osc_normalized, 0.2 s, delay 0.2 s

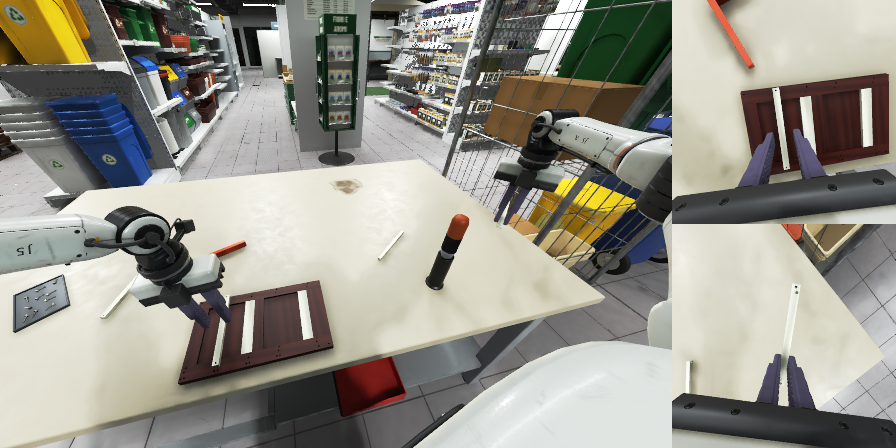R 386 -717 133, 0 -1 -100, -91 -41 1, 12. L 499 68 62, 0 -10 -99, -24 -97 10, 34. Base. Head -28 38. Camera 146 -41 525, 70 -37 -61, -47 -88 0

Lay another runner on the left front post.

[0.001, 0.002, 0.283, 0.000, 0.000, 0.000, 0.99, -0.021, -0.001, 0.027, -0.133, -0.002, 0.026, 0.47, 0.000, 0.000, 0.000, 0.000, 0.000]
